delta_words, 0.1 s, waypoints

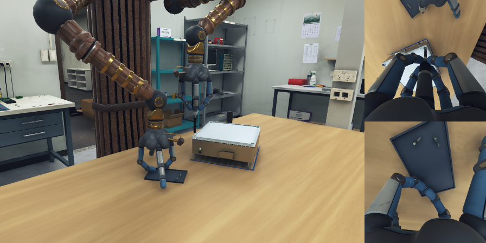R -95 435 901, 0 100 0, -97 0 -25, 5, tips 0 -13 163, 146 0 158, 0 12 163, -146 0 157. L 58 199 1031, 2 100 0, -100 2 -1, 22, tips 0 20 178, 21 0 178, 0 -22 178, -21 0 178. Base. Camera 1198, 0 25 97, 100 -1 0

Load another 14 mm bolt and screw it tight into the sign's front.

R left 1 ccw 1 close 5t500505500i500500500m500494500r500500500 L up 1 close 14t500477485i465500476m501534476r535500476 B500499500
